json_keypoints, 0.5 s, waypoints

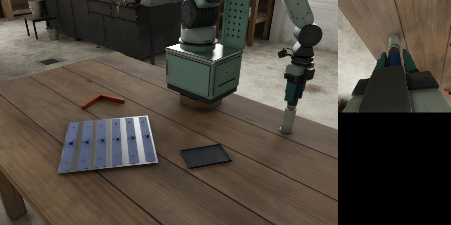R -23 398 145, 0 0 -100, 99 -17 0, 44. Camera 975 748 609, -63 -61 -48, -70 72 0
{"arm": {"points": [-22.9, 397.4, 265.4, -54.4, 403.0, 145.3, 9.1, 392.4, 145.4]}}

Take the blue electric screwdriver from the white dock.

{"arm": {"points": [-22.8, 397.5, 265.0, -32.5, 399.4, 145.0, -12.8, 396.1, 145.0]}}
